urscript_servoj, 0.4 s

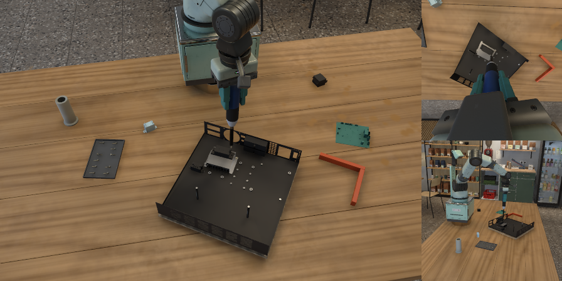R joints 52 43 72 116 -49 59 -147, 415 -25 272, 0 0 -100, -21 98 0, 32. Camera 1050 -164 892, -64 8 -76, 15 99 -2
servoj([0.9027, 0.7483, 1.2572, 2.0279, -0.8555, 1.0276, -2.5720])
rq_move(168)

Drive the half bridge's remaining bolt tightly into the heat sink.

servoj([0.8863, 0.6427, 1.1513, 2.0256, -0.7322, 0.9568, -2.1450])
rq_move(255)
